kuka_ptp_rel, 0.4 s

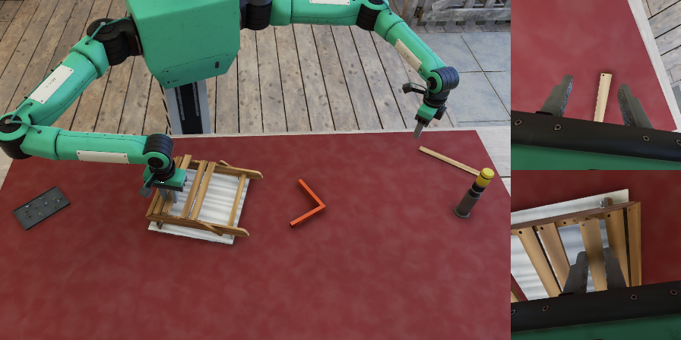R joints 81 51 -88 115 -97 88 99, 519 -225 102, -1 0 -100, -58 -82 1, 21. L joints 80 71 -83 72 -92 86 -151, 588 635 109, -1 -1 -100, -47 88 0, 60. Torso joints 568. Base. Camera 1300 -302 1136, -58 26 -77, 41 91 1

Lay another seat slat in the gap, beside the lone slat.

R: PTP_REL {A1 0.00, A2 0.07, A3 1.04, A4 0.18, A5 0.43, A6 0.94, A7 0.00}
R: GRIP(17.4)
L: PTP_REL {A1 -1.47, A2 -2.24, A3 0.11, A4 -8.90, A5 0.39, A6 -1.71, A7 -4.40}
SET_torso({t1 -6.7})
